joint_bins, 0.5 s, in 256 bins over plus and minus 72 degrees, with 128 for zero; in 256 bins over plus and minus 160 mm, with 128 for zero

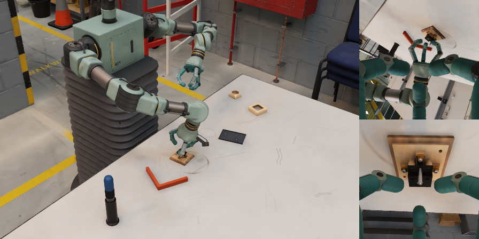R joints 85 13 -107 69 -103 102 -44, 494 -77 47, -35 -2 -94, -39 -90 17, 42, tips 0 -29 133, 25 15 132, -25 15 132. L joints 47 67 -47 140 -109 62 129, 368 136 207, 22 -73 -64, 25 68 -69, 26, tips 0 21 132, 19 -10 132, -18 -10 133. Torso joints 335. Base. Camera 1404 -1256 1204, -51 65 -56, 78 62 2

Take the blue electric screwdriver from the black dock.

133 129 129 131 130 132 128 75 128 128 128 128 128 128 128 128 128 128 128 128 128 128 128 128 47 128 128 128 128 128 128 128 128 128 128 128 128 128
